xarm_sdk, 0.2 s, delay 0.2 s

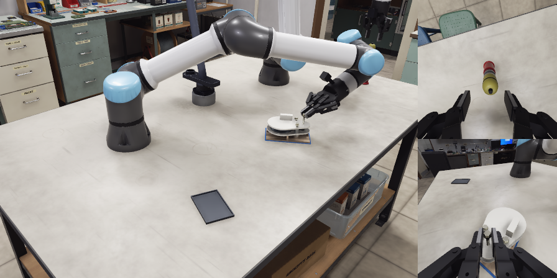R 468 49 96, -26 -87 -42, -95 30 -4, 13. L 379 708 229, 0 0 -100, 96 -26 0, 56. Camera 1019 -997 628, -61 62 -50, 71 70 0
right.set_servo_cartesian([468.0, 48.6, 95.7, -174.4, -64.9, -112.6])
right.set_gripper_position(132)
left.set_servo_cartesian([379.1, 708.4, 228.7, -179.7, 0.1, 74.8])
left.set_gripper_position(558)

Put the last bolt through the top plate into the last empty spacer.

right.set_servo_cartesian([469.1, 48.9, 90.3, -174.4, -64.9, -112.6])
right.set_gripper_position(0)
left.set_servo_cartesian([378.9, 708.6, 228.7, -179.7, 0.0, 74.8])
